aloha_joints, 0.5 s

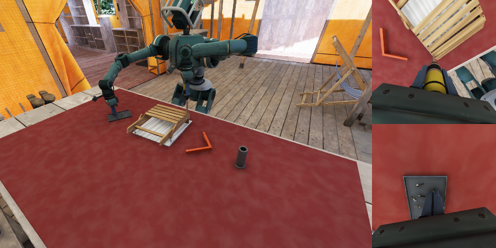R joints 78 32 -91 65 -96 78 50, 572 -230 17, 0 0 -100, -29 -96 0, 2. L joints 124 58 -114 121 -73 86 13, 378 238 215, 0 1 -100, -71 -71 -1, 34. Torso joints 331. Base. Camera 1087 734 598, -67 -48 -57, -57 82 -2
[2.161, 1.012, -1.996, 2.105, -1.271, 1.506, 0.228, 0.31, 1.354, 0.556, -1.594, 1.129, -1.677, 1.364, 0.877, 0.02, 0.331, 0.000, 0.000, 0.000]

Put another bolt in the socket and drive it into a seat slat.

[2.155, 1.016, -2.000, 2.108, -1.277, 1.497, 0.225, 0.00, 1.354, 0.554, -1.594, 1.127, -1.677, 1.365, 0.875, 0.03, 0.331, 0.000, 0.000, 0.000]
